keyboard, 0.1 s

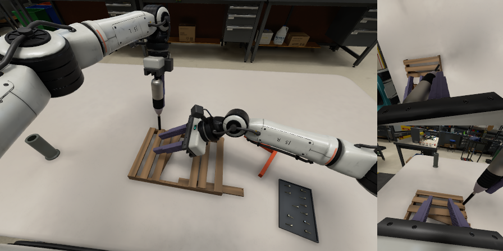R -95 423 301, -83 54 14, 16 0 99, 50. L -103 366 439, -5 97 -25, 17 26 95, 0. Base. Head 6 48. Camera 508, 0 74 67, 100 0 0

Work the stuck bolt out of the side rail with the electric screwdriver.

R> d4 w19 j2
